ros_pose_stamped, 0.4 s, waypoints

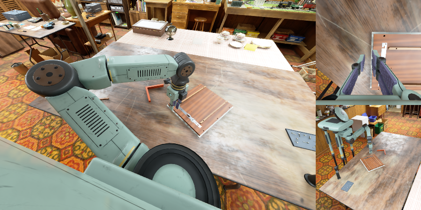R 573 49 838, 0 0 -100, 83 -56 0, 19. Base. Head 19 53. Camera 226 24 1301, 56 19 -80, 32 -95 0
pose: {position: {x: 0.5727, y: 0.0486, z: 0.8378}, orientation: {x: -0.883, y: -0.469, z: 0.001, w: 0.001}}
gripper: {position: 0.0187}
base: {forward: 0.0000, left: 0.0000, turn_left: 0.000}
head: {pan: 0.326, tilt: 0.932}

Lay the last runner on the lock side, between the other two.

pose: {position: {x: 0.5597, y: 0.1449, z: 0.8339}, orientation: {x: -0.960, y: -0.279, z: 0.001, w: 0.000}}
gripper: {position: 0.0200}
base: {forward: -0.0001, left: -0.0002, turn_left: 0.000}
